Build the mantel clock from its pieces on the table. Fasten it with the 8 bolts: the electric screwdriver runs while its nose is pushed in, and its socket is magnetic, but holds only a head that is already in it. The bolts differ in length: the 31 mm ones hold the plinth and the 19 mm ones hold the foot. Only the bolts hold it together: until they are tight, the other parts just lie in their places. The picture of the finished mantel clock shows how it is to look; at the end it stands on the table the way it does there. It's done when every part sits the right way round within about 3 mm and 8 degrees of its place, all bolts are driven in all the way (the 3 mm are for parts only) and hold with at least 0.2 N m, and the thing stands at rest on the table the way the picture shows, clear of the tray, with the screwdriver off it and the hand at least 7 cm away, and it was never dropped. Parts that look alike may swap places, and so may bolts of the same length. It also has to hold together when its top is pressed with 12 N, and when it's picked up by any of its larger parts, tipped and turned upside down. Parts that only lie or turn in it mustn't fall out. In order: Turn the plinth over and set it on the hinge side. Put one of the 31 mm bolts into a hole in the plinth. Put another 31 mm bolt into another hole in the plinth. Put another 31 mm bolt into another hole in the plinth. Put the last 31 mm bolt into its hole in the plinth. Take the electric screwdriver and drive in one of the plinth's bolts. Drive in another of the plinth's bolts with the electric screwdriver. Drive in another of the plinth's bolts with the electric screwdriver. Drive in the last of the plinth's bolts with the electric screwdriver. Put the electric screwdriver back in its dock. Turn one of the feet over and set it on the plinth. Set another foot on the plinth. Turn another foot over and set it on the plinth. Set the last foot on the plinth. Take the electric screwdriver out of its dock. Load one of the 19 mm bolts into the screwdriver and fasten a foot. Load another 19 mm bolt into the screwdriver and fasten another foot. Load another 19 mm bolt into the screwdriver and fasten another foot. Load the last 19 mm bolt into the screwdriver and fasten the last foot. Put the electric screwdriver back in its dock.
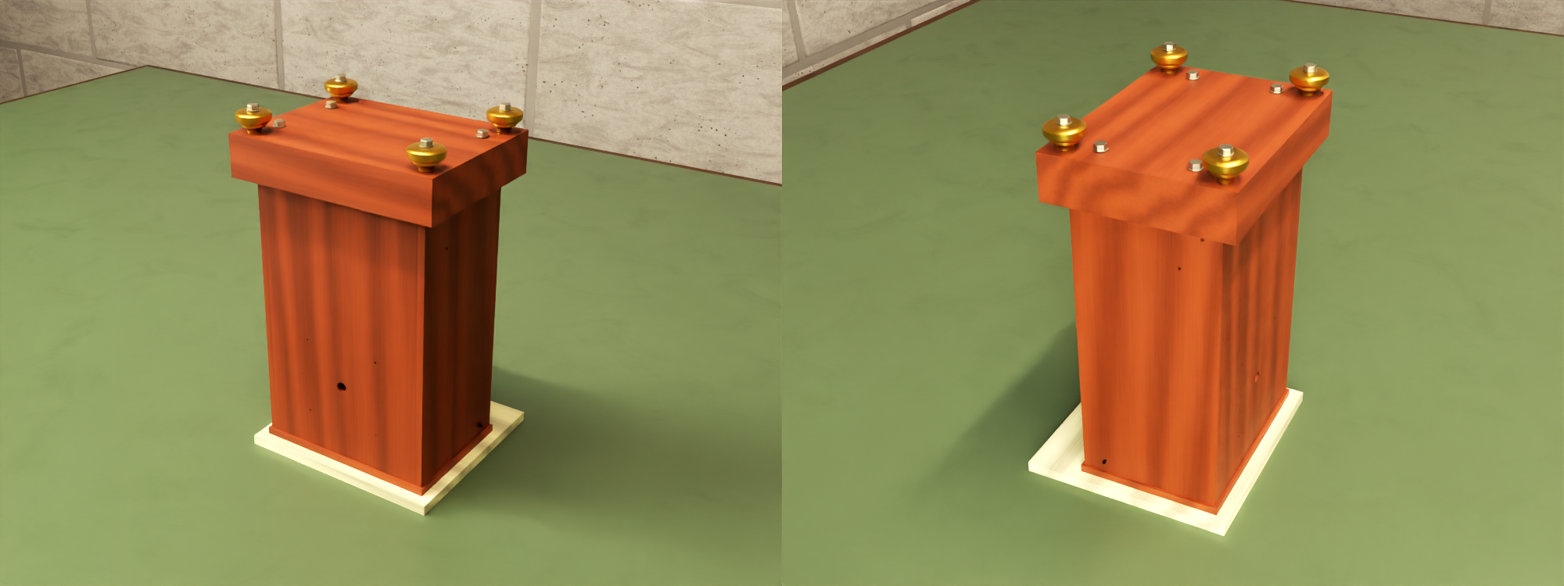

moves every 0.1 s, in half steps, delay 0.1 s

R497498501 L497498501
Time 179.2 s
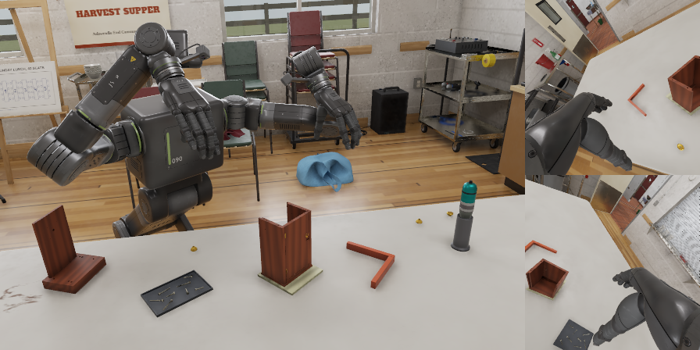C524 R464573453500600500563501422096t515488623i521606624m504606625r487607622l472604602e393575449 L545597517500600500437500578096t515512623i521394624m504394625r487393622l472396602e554603587

hold
L499498502
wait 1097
R499500502
L497500501
R499500502e493494501 Le495494511
Re487488504 L499500502e493488519
Re482486504 L499498502e490482524
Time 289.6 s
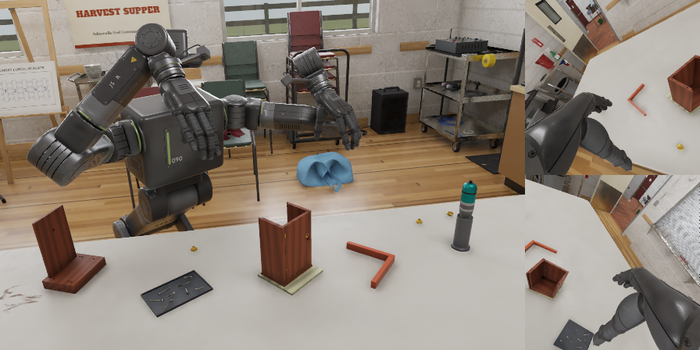C524 R465573453500600500563501422096t515488623i521606624m504606625r487607622l472604602e391573450 L545597516500600500437500578096t515512623i521394624m504394625r487393622l472396602e553601589

Re482488504 Le491484522
Re481484506 Le490480524
Re484484505 L497500501e488482523
Re484482505 Le489480521
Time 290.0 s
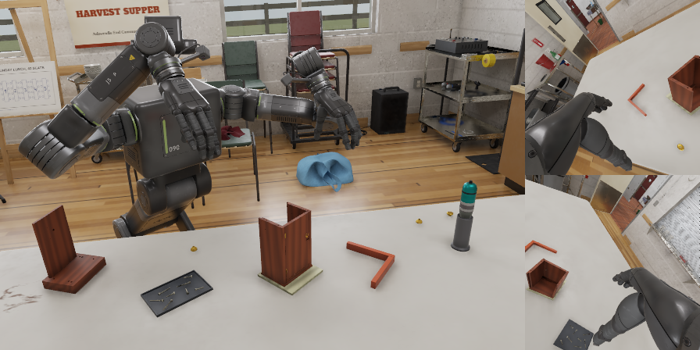C524 R465573453500600500563501422096t515488623i521606624m504606625r487607622l472604602e388571450 L545597517500600500437500578096t515512623i521394624m504394625r487393622l472396602e551598593

R497498501 L499498502e490482520
L499498502
Le495488509
R499498502 L497498501
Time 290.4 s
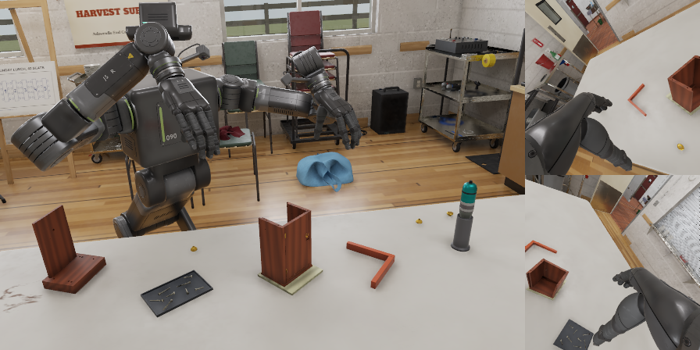C524 R464573453500600500563500422096t515488623i521606624m504606625r487607622l472604602e385567451 L545597517501600500437500578096t515512623i521394624m504394625r487393622l472396602e549595596

hold
hold
L499496502
R497496501
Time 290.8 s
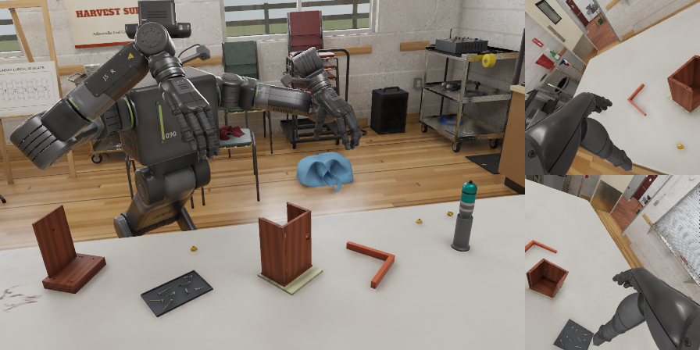C524 R465573453499600501563501422096t515488623i521606624m504606625r487607622l472604602e385567452 L545597517501600500437500578096t515512623i521394624m504394625r487393622l472396602e549594597

hold
hold
B501504494
B504512481
B508522466
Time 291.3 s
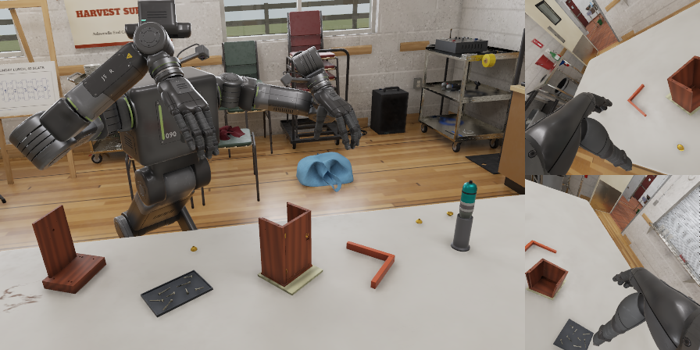C524 R463573452500600501562501421096t515488623i521606624m504606625r487607622l472604602e385567452 L545597515501600500438500579096t515512623i521394624m504394625r487393622l472396602e550594597

B511531454
B513538444
B516544435
B518547429
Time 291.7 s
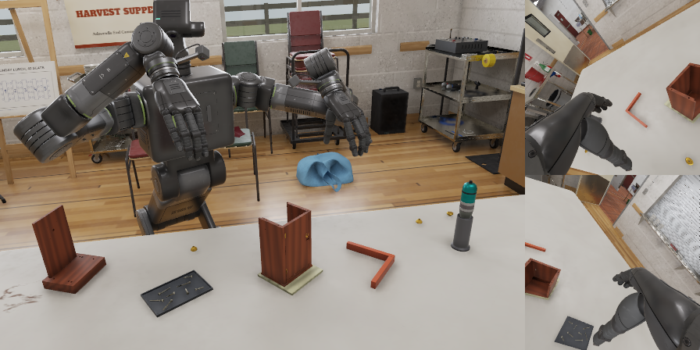C524 R460573452500600501550501413096t515488623i521606624m504606625r487607622l472604602e382567462 L549597503501600500450500587096t515512623i521394624m504394625r487393622l472396602e564594584

B518548426
B518548426
B517546430
B516543435
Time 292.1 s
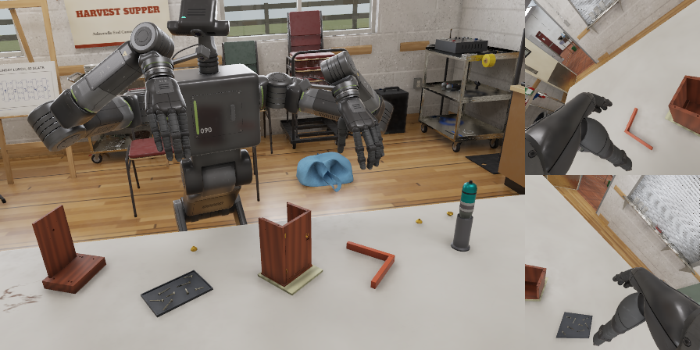C524 R454573453500600501529501404096t515488623i521606624m504606625r487607622l472604602e379567479 L552597482500600500470500596096t515512623i521394624m504394625r487393622l472396602e583594559

B513536445
B510528457
B507520470
B504511483
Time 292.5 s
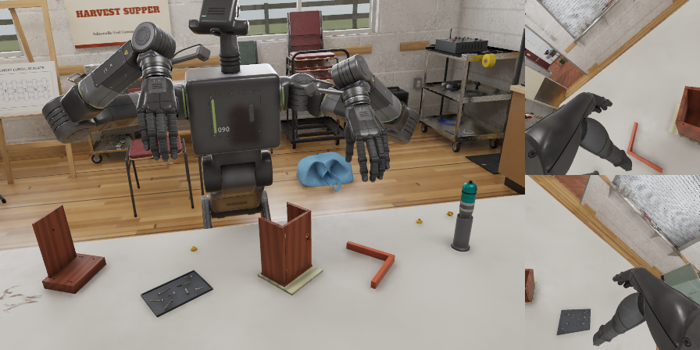C524 R450573454500600501514501401096t515488623i521606624m504606625r487607622l472604602e380567492 L552597468500600500485500599096t515512623i521394624m504394625r487393622l472396602e595594537

hold
hold
hold
hold
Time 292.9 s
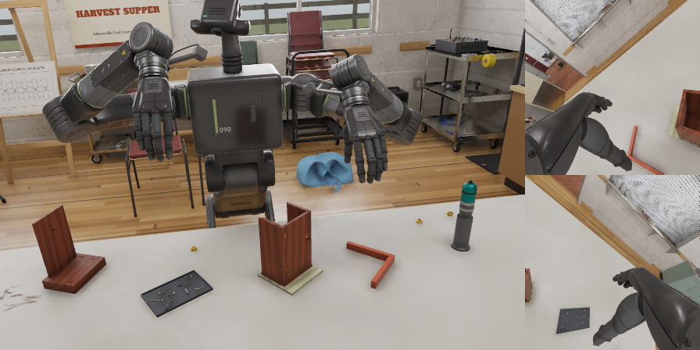C524 R448573454500600501513501401096t515488623i521606624m504606625r487607622l472604602e380567495 L550597466501600500487500599096t515512623i521394624m504394625r487393622l472396602e596594532

hold
hold
hold
hold
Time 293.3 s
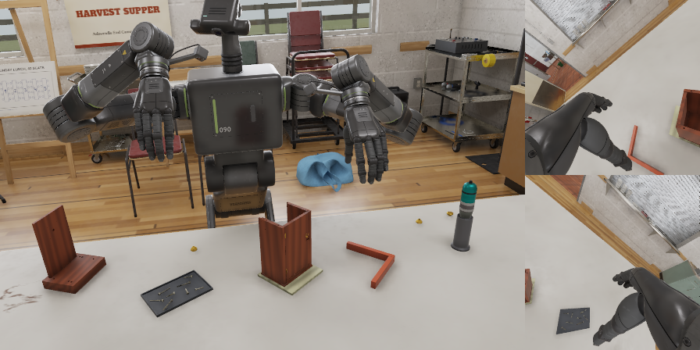C524 R448573454500600501513501401096t515488623i521606624m504606625r487607622l472604602e380567495 L551597466500600500487500599096t515512623i521394624m504394625r487393622l472396602e596594533

hold
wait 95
R494500504500498500500
R483506507500496500500e477496515
R465514511500492500500e453498530
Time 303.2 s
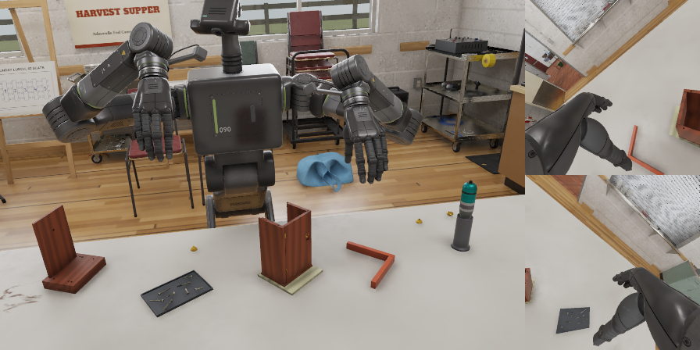C524 R447574454500600501514501401096t515488623i521606624m504606625r487607622l472604602e378566496 L551597466500600500487500599096t515512623i521394624m504394625r487393622l472396602e596594533

R445518515500488500500t500503501i500497501m500497500r500497500l500498501
R425524520500480500500t500504501i500495501m500495500r500495500l500497502
R409528525500474500500t500507501i500493501m500492500r500492500l500495503
R401530526501468498500t500511501i500490500m500489500r500489500l500493503
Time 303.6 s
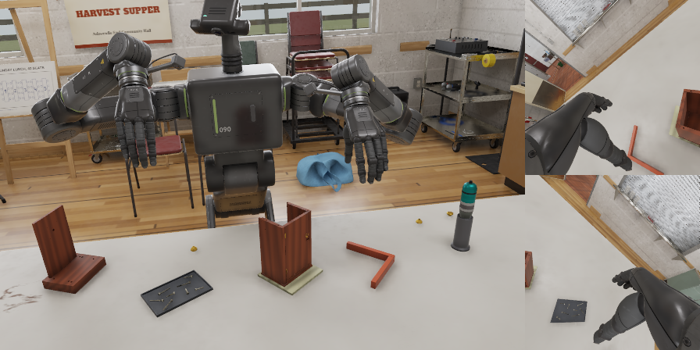C524 R435578457499600501525501403096t515491624i521601625m504603625r488603622l472602604e367569503 L551597466500600500487500599096t515512623i521394624m504394625r487393622l472396602e596594533

R399530527501464498500t500512500i500488500m500488500r500488500l501491504
R399528527500460500500t500511500i500489500m500488500r500488500l501492503
R400526525500458500500t500510500i500488500m500488500r500488500l500492503
R400526525500458500500t500512500i500488500m500488500r500488500l500489502
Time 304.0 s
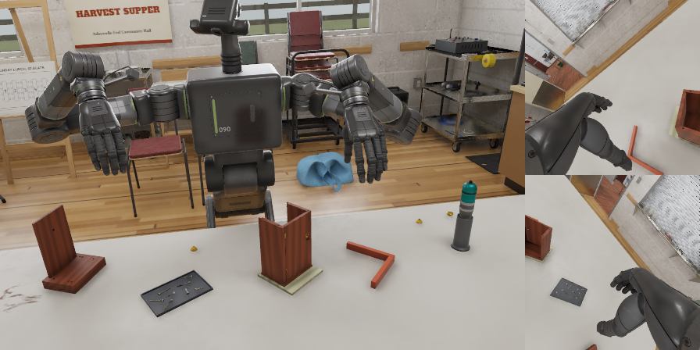C524 R413585463500600501551501414068t515505625i521587626m504588625r488588622l473592608e350576523 L550597466500600500487500599096t515512623i521394624m504394625r487393622l472396602e596594533

R399528527500456500500t500511500i500488500m500488500r500488500l500486501
R400528528500456500500t500510500i500488500m500488500r500488500l500488500
R403530527500456500500t500509500i500490500m500489500r500490500l500490499
R404534525500458500500t500510500i500494500m500495500r500495500l500497500
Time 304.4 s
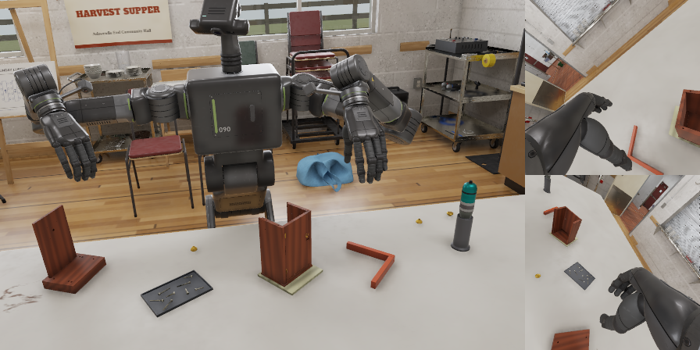C524 R389593469500600501578500438037t515519625i521571626m504571625r488571622l472575609e341576546 L550597466500600500487500599096t515512623i521394624m504394625r487393622l472396602e596594533

R404540525499460502500t500500499i500498500m500499500r500497500l500495500
R407546524499462502500t501508498i500494499m500496499
R415550522500466500500t501515496i500490498m500493499
R433558517500474500500t502521495i500488497m500492498
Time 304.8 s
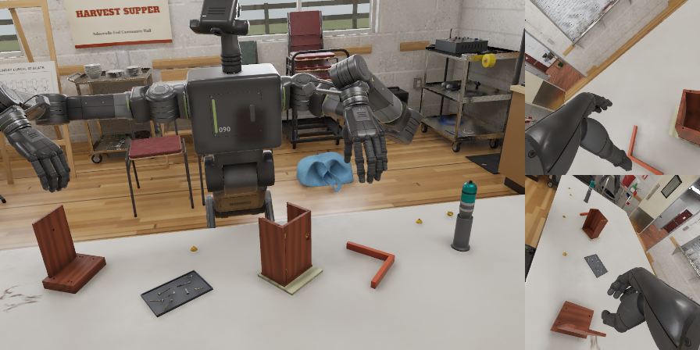C524 R370601474500600500591500459026t516525624i521565625m504567625r488568622l472571609e340574553 L550597466501600500487500599096t515512623i521394624m504394625r487393622l472396602e596594533

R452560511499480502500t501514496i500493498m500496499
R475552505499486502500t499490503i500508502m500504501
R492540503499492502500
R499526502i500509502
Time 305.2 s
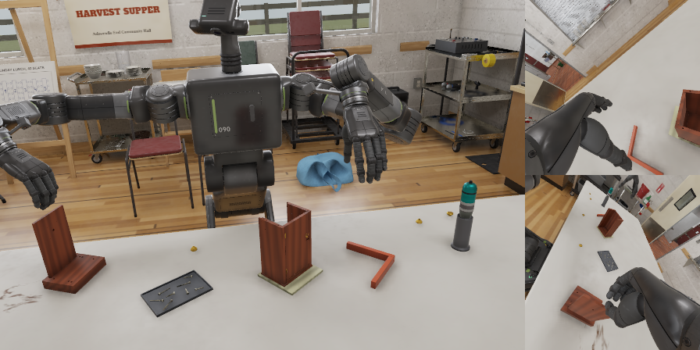C524 R361614476501600500596500472019t516531623i521564625m504566625r488568622l472570609e339574555 L550597466501600500487500599096t515512623i521394624m504394625r487393622l472396602e596594533

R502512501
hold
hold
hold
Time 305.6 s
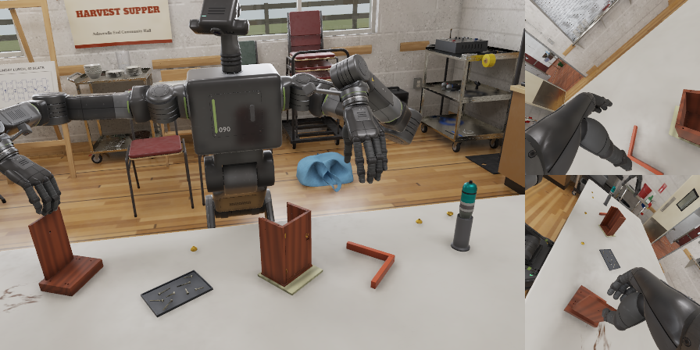C524 R361616476500600500596500472026t515526624i521567626m504567625r488568622l472570609e339574555 L550597466501600500487500599096t515512623i521394624m504394625r487393622l472396602e596594533

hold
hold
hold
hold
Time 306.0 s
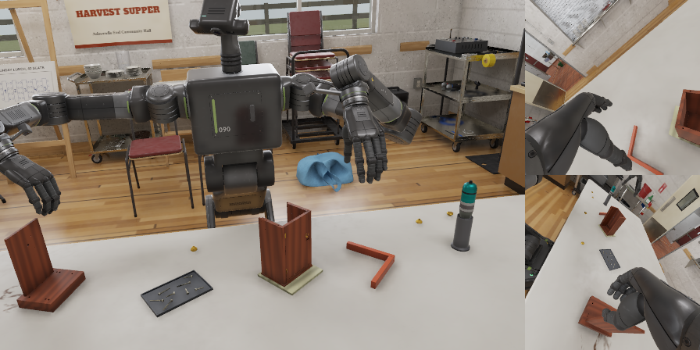C524 R361616476500600500596500472026t515526624i521567626m504567625r488568622l472570609e339574555 L550597466501600500487500599096t515512623i521394624m504394625r487393622l472396602e596594533

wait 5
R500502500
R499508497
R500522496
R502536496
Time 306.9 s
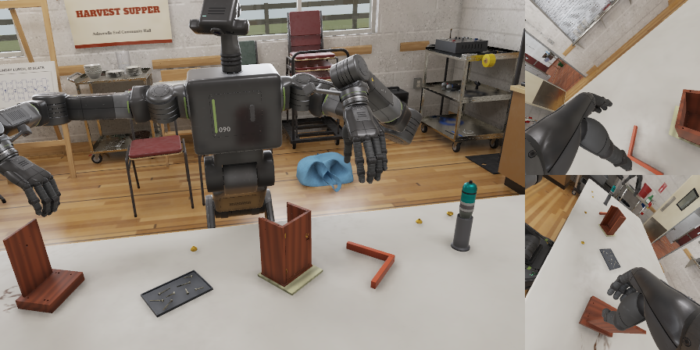C524 R361618475500600500596500472026t515526624i521567626m504567625r488568622l472570609e339574554 L550597466501600500487500599096t515512623i521394624m504394625r487393622l472396602e596594533

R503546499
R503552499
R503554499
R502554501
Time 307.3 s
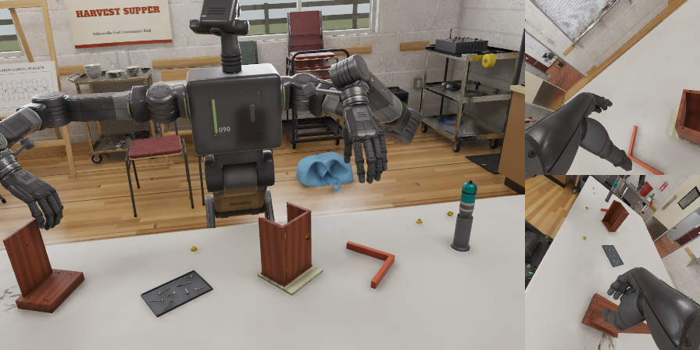C524 R361627475500600500596500472026t515526624i521567626m504567625r488568622l472570609e339574554 L550597466501600500487500599096t515512623i521394624m504394625r487393622l472396602e596594533

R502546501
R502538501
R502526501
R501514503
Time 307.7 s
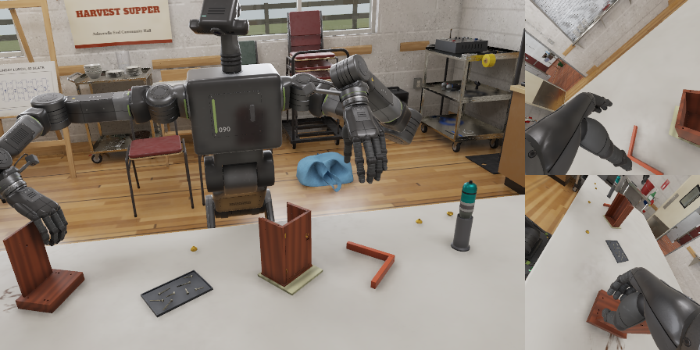C524 R361638474500600500596500472026t515526624i521567626m504567625r488568622l472570609e339576553 L550597466501600500487500599096t515512623i521394624m504394625r487393622l472396602e596594533

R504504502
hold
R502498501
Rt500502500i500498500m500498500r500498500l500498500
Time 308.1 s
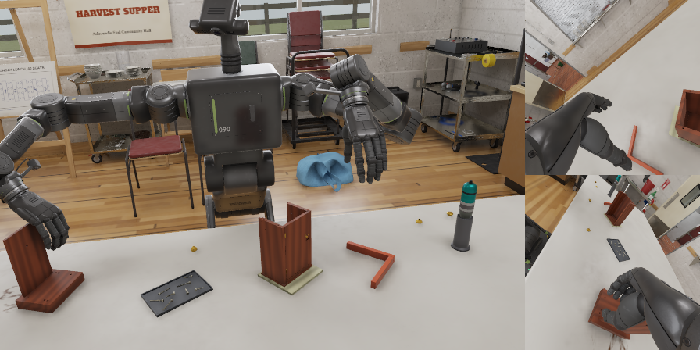C524 R361640475500600500596500472026t515526624i521567626m504567625r488568622l472570609e340576552 L550597466501600500487500599096t515512623i521394624m504394625r487393622l472396602e596594533

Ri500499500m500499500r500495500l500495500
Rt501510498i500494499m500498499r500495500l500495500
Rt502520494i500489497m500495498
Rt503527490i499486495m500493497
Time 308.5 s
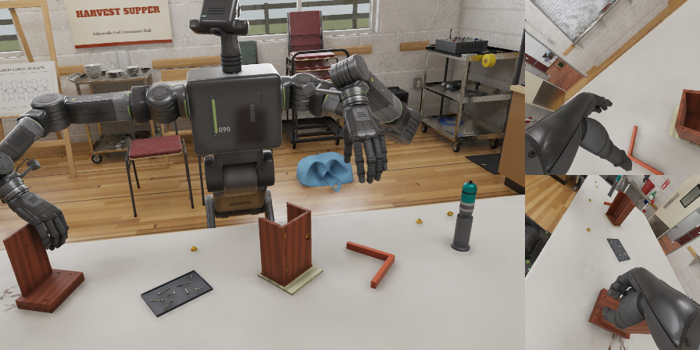C524 R361640475500600500596500472017t516532623i521564625m504565625r488564622l472566609e340576552 L550597466501600500487500599096t515512623i521394624m504394625r487393622l472396602e596594533

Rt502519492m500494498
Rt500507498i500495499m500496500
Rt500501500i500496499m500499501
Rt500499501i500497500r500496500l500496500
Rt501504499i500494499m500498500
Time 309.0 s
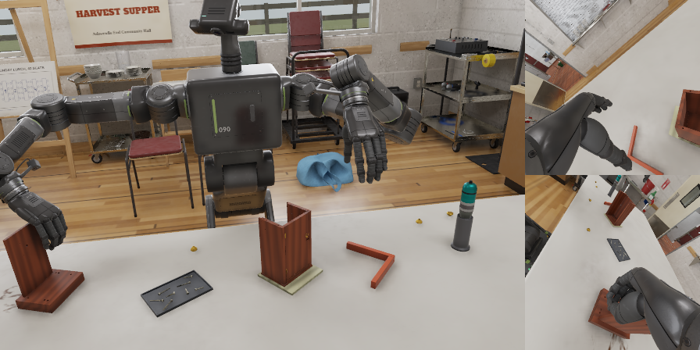C524 R361640475500600500596500472000t516547619i521557623m504558623r488563622l472565609e340576552 L550597466501600500487500599096t515512623i521394624m504394625r487393622l472396602e596594533

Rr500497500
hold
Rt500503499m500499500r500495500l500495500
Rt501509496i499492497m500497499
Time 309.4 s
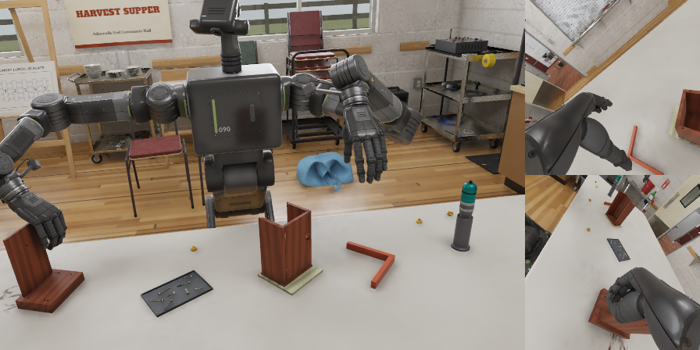C524 R361640475500600500596500472000t516547620i521556624m504556623r488559622l472561609e340576552 L550597466501600500487500599096t515512623i521394624m504394625r487393622l472396602e596594533

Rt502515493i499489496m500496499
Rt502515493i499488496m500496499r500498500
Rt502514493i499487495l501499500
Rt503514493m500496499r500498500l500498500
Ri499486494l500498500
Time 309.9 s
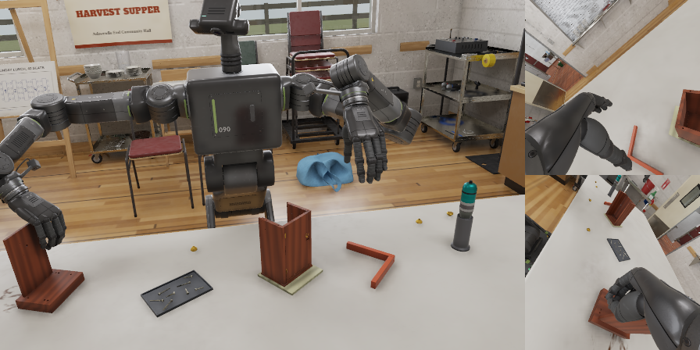C524 R361640475500600500596500472000t515550619i521556625m504553623r488553622l472555609e340576552 L550597466501600500487500599096t515512623i521394624m504394625r487393622l472396602e596594533

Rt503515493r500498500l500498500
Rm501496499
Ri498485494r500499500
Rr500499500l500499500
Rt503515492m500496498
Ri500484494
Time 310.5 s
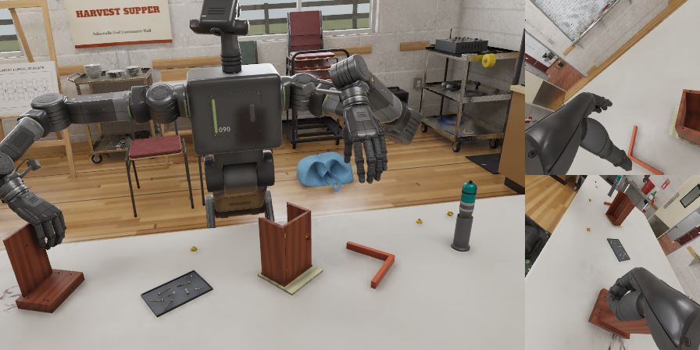C524 R361640475500600500596500472000t515550620i520556625m504552624r488551622l472554609e340576552 L550597466501600500487500599096t515512623i521394624m504394625r487393622l472396602e596594533

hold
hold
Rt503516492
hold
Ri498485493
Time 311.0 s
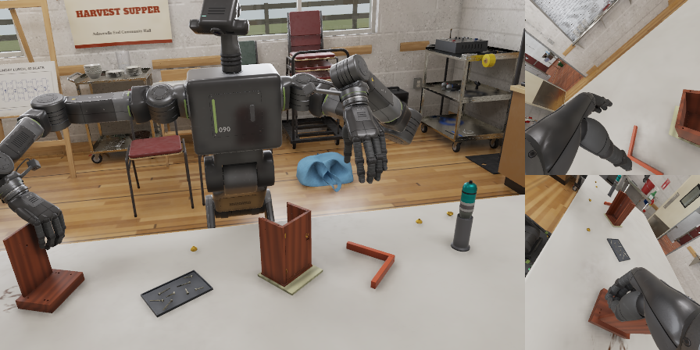C524 R361640475500600500596500472000t515550620i522555625m504552623r488551622l472553609e340576552 L550597466501600500487500599096t515512623i521394624m504394625r487393622l472396602e596594533

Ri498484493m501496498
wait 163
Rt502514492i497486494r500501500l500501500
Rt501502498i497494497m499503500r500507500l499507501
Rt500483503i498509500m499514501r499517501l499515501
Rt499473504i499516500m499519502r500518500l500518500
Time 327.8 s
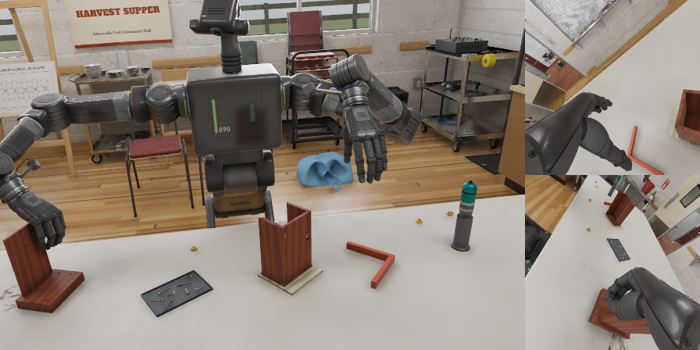C524 R361640475500600500596500472000t516550620i523555625m505552623r488553622l472555610e340576552 L550597466501600500487500599096t515512623i521394624m504394625r487393622l472396602e596594533

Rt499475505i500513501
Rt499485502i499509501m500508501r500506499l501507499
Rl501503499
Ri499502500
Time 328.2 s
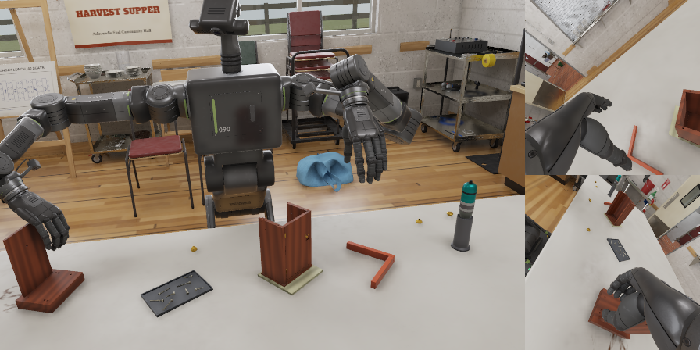C524 R361640475500600500596500472031t515524625i522569626m504571625r487570622l472572610e340576552 L550597466501600500487500599096t515512623i521394624m504394625r487393622l472396602e596594533

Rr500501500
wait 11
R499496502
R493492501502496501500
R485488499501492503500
